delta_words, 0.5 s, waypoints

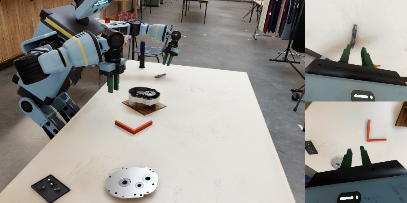R -142 447 1024, 0 100 0, 51 0 86, 26. L 126 591 1843, -29 89 -34, 71 -4 -70, 32. Base. Camera 1446, 2 44 90, 100 -5 0

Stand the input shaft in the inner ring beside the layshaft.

R right 0 L left 4 down 47 away 12 tipnear 1 ccw 4 tipleft 4
